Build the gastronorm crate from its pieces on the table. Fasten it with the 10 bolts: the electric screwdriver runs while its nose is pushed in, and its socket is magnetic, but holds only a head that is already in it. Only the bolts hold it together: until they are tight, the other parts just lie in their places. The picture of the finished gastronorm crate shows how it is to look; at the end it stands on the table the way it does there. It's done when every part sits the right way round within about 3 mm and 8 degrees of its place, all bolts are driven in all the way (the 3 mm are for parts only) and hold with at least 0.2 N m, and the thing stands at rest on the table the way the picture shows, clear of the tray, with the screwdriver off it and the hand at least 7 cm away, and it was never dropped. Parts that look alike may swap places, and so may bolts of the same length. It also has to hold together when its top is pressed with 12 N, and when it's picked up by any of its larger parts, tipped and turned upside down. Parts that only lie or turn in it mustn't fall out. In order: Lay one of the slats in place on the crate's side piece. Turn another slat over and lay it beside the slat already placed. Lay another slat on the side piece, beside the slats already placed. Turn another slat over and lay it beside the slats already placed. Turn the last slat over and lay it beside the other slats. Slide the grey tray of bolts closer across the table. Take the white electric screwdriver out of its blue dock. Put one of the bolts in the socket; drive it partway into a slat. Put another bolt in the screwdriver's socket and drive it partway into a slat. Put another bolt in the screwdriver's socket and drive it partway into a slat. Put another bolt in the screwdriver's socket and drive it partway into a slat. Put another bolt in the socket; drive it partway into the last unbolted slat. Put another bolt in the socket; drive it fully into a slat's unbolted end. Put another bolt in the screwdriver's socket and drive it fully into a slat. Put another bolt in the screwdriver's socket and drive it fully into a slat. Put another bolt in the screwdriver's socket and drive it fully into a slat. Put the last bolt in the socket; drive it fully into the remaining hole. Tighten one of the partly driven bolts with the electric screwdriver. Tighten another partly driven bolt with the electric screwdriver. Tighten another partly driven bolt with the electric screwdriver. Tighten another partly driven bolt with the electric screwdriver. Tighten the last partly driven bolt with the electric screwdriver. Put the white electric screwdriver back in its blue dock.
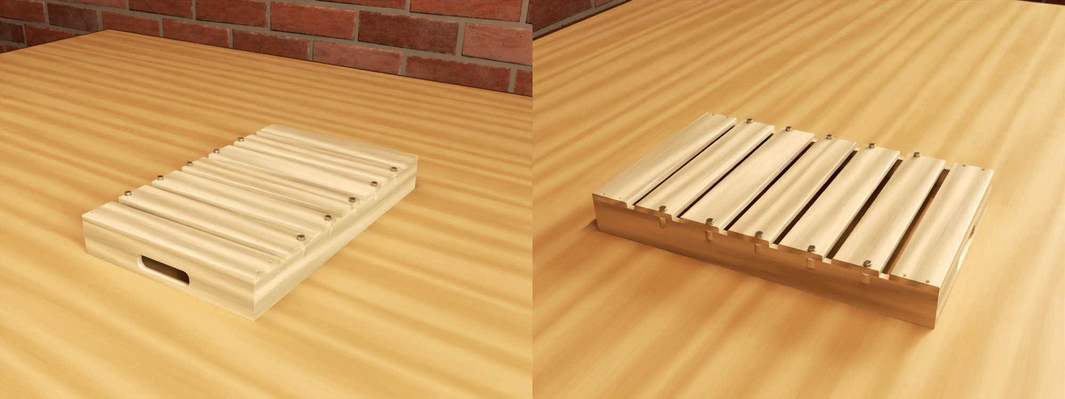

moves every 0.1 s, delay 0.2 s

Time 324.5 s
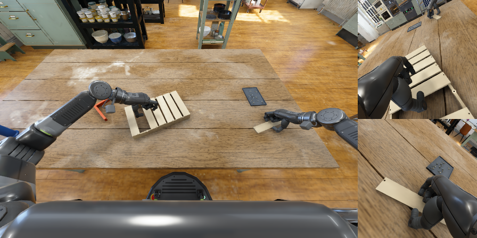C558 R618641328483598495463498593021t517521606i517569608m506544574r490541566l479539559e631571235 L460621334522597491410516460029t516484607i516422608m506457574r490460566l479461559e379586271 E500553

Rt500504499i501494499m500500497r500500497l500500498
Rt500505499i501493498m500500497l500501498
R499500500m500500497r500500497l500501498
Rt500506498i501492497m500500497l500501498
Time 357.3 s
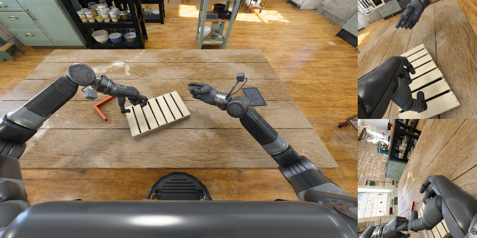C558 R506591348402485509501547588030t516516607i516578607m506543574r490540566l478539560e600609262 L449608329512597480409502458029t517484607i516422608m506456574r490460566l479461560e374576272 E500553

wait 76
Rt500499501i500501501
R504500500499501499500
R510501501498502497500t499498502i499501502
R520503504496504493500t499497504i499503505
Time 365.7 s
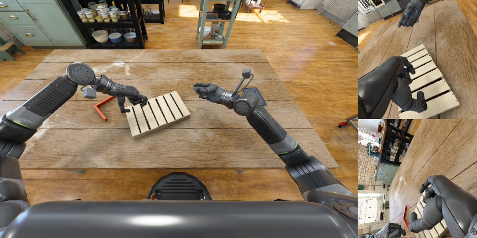C558 R518594351401500517514554583036t515512611i515582613m506543574r490540566l478539560e606604261 L449608329512597479409502458029t517484607i516422608m506456574r490460566l479461560e374576272 E500553

R542507510490507484500t500497506i500503504
R542508510490507484500t500496507i500506509
R541509511491507484500t500496505i500502503
R540510512491507484500t500495504i500505504
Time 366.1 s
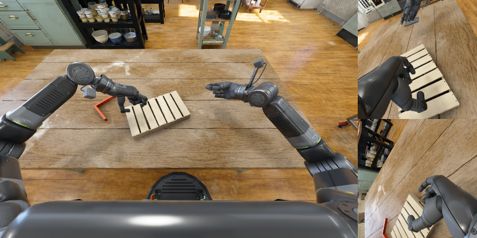C558 R535598356406524525535559573044t515507620i515588622m506543574r490540566l478539560e613594262 L449608329512597479409502458029t517484607i516422608m506456574r490460566l479461560e374576271 E500553

R539509512490507484500t500498502i500500501
R539509512490508484500t503495501i500505501
R538509511490508484500t500499500i500501500
R538510510490507484500t499494500i500505500
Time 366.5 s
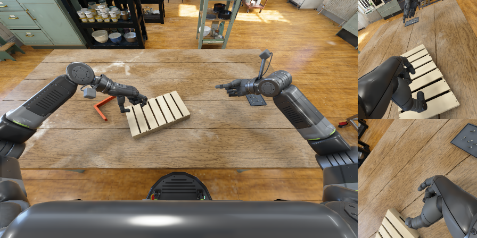C558 R552603361417548529555558560050t515502624i515592625m506543574r490540566l478539560e616588266 L449608329512597479409502458029t517484607i516422608m506456574r490460566l479461560e374576271 E500553

R538509510491507484500t498497500
R536510510491507484500t499494500i500505500
R535510510491507484500t500497500i500502500
R535511510491507484500t501494500i501505500
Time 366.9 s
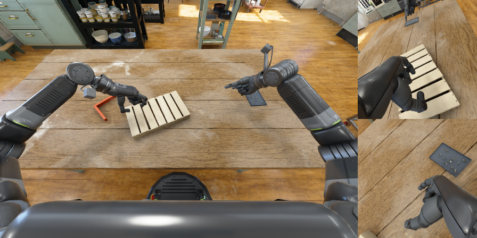C558 R568609365433569529572551546059t514497624i515597625m506543574r490540566l478539560e615583271 L449608329512597479409502458029t517484607i516422608m506456574r490460566l479461560e374576271 E500553

R535510510491508483500t501493499i501507499e493489517
R535510509491508483500
R535509509491508484500t500497499i500503499
R534511510491507484500
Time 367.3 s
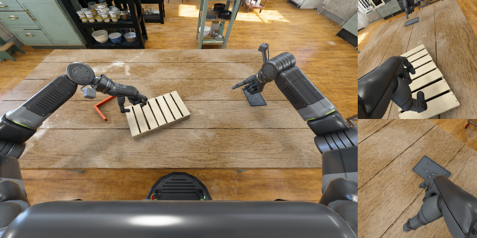C558 R584614370454585524587538532070t515489624i516604624m506543574r490540566l478539560e613579277 L449608329512597480409502458029t517484607i516422608m506456574r490460566l479461560e374576271 E500553

R534510511491507483500
R536511511491508483500
R536512510492508484500
R533514509492507485500
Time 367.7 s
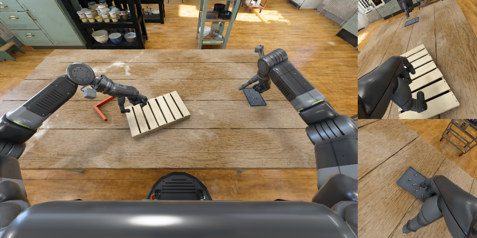C558 R599619374477596515596520518071t515488623i515605624m506543574r490540566l478539560e607577285 L449608329512597479409502458029t517484607i516422608m506456574r490460566l479461560e374576271 E500553

R529516508493506486500
R522517506495504489500
R514518503497503493500
R506515501
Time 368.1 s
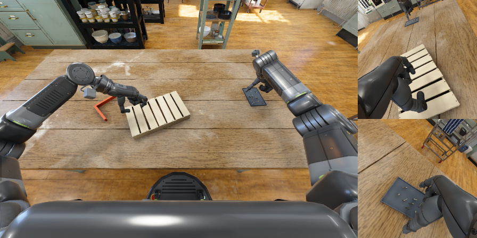C558 R612626377496600506600504509072t515488623i515606624m506543574r490540566l478539560e599576292 L449608329512597479409502458029t517484607i516422608m506456574r490460566l479461560e374576271 E500553

R502511500500501498500
R500505499
hold
R500499499
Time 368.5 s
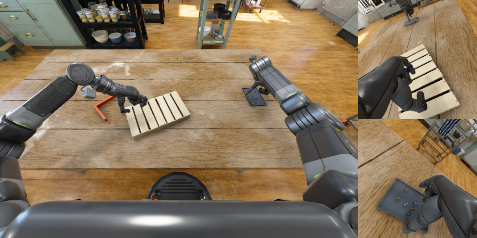C558 R614631377499600505600500507072t515488623i515606624m506543574r490540566l478539560e597578294 L449608329512597479409502458029t517484607i516422608m506456574r490460566l479461560e374576271 E500553

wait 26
R500499499
R500501500
R501504500
R502507500
R502508499
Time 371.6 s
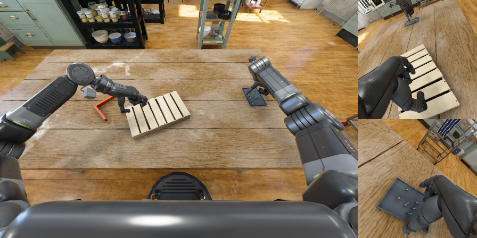C558 R614632377499600505600500507072t515488623i515606624m506543574r490540566l478539560e596578294 L449608329512597479409502458029t517484607i516422608m506456574r490460566l479461560e374576271 E500553

R501507499
R500506499
R499504500
R499503500
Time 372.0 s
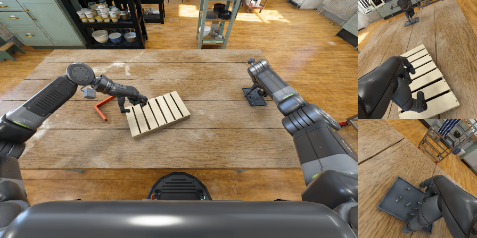C558 R614635377499600505600500507072t515488623i515606624m506543574r490540566l478539560e595579294 L449608329512597479409502458029t517484607i516422608m506456574r490460566l479461560e374576271 E500553

hold
hold
hold
hold
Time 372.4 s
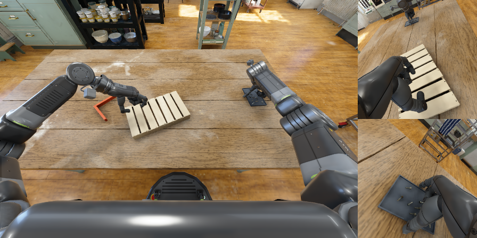C558 R614637378499600505600500507072t515488623i515606624m506543574r490540566l478539560e595580294 L449608329512597479409502458029t517484607i516422608m506456574r490460566l479461560e374576271 E500553

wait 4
R500499499t500505501i500499500
Rt500509501i500494501
Rt500509501i500489501
Rt500507501i500501500
Rt500505501i500497501
Rt500509502i500492502m500500498r500500498l501500498
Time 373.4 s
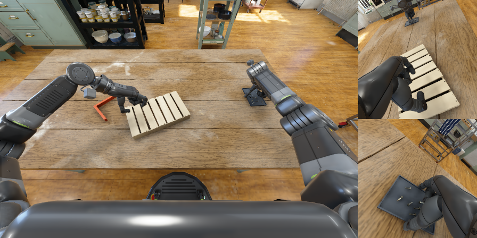C558 R614637378499600505600500507064t515494624i515601625m506543574r490540566l478539560e595580294 L449608329512597479409502458029t517484607i516422608m506456574r490460566l479461560e374576271 E500553

Rt500512502i500484504m500500497r500500497
Ri500485503m500500497l501501497
Rt500513501m500500497r500500497l501500497
Rm500500497r500500497
